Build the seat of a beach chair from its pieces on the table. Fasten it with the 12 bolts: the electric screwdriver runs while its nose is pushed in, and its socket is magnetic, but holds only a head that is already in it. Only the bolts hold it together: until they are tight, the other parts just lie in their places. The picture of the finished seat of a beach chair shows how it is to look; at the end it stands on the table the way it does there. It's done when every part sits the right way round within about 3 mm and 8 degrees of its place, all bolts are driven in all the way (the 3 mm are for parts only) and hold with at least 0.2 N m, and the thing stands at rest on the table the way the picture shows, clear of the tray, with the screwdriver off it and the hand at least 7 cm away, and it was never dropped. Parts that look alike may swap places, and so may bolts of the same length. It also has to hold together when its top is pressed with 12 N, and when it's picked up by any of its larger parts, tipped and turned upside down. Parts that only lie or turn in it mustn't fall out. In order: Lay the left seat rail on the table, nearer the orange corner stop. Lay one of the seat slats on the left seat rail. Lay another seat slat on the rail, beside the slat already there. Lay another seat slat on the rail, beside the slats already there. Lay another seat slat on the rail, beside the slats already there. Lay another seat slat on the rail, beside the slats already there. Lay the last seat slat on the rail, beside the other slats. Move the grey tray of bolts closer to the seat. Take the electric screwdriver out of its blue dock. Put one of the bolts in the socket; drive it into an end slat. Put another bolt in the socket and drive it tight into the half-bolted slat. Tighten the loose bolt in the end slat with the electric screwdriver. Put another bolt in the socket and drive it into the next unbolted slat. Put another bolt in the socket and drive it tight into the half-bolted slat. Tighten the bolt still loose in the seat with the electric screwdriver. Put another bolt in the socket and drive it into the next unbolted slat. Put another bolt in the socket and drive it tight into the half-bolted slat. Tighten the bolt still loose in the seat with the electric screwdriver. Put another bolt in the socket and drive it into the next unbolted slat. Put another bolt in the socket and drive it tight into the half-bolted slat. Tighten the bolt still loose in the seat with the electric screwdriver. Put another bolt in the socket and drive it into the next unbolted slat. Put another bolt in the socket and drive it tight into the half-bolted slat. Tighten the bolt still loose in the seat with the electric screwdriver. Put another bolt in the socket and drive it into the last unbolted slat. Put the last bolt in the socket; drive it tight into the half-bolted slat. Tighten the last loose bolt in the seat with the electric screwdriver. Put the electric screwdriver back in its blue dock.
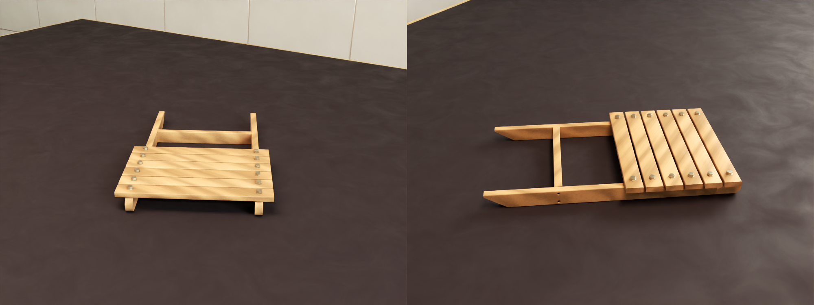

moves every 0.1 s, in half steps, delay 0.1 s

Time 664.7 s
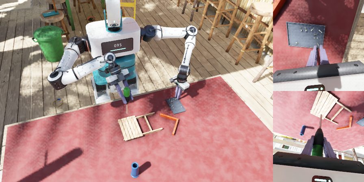C546 R491724450539577449579500561035e396689457 L580789517500600500446500584011e597692585

L483512489
L491512496
L497512499
L500510500
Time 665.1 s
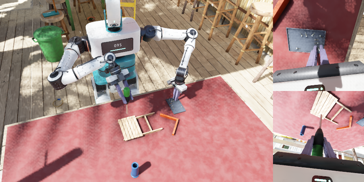C546 R491724450539577449579500561035e396689457 L576791515500600500448500585011e598695582

L500508500
hold
hold
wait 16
L500504500501502502495
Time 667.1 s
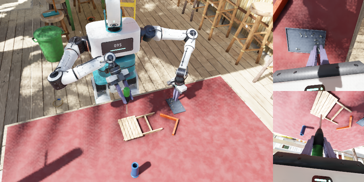C546 R491724450539577449579500561035e396689457 L576792515500600500447500585011e598695581

hold
L500504500500500500500
hold
hold
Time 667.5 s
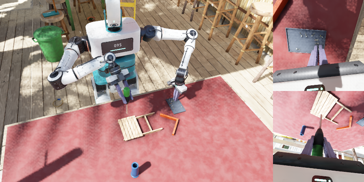C546 R491724450539577449579500561035e396689457 L577792515500600500448500585006e598695581

hold
L499502503
L499498503
L497494499
L498488492
L498488483
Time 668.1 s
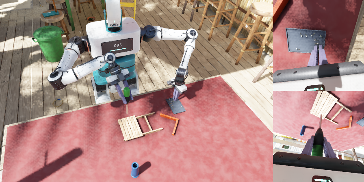C546 R491724450539577449579500561035e396689457 L576791515500600501448500585006e598695581

L499492473
L499496464
L498500460e501510465
L498504467
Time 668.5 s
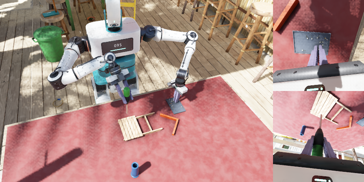C546 R491724450539577449579500561035e396689457 L576790508500600500448500585006e598697577

L499506478
L500510488
L502510495
L502506499
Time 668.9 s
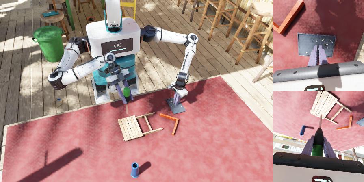C546 R491724450539577449579500561035e396689457 L576792504500600501448499585006e598699572

L500502500
L498502501500500500505
hold
hold
hold
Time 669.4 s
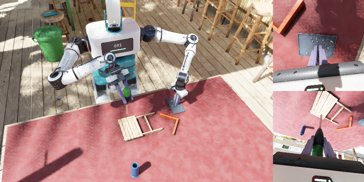C546 R491724450539577449579500561035e396689457 L576792504500600501448500585006e598699571

hold
hold
L503498501
L505494502
L511486508498496501500
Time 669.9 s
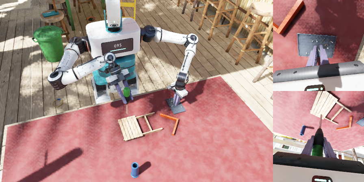C546 R491724450539577449579500561035e396689457 L576792504500600501448499585011e598699572

L520480516498490501500
L527482520500488500500
L526488518500490500500
L521492513500494500500
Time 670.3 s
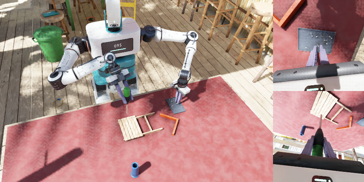C546 R491724450539577449579500561035e396689457 L580789507500600500443500582011e598696576

hold
hold
hold
hold
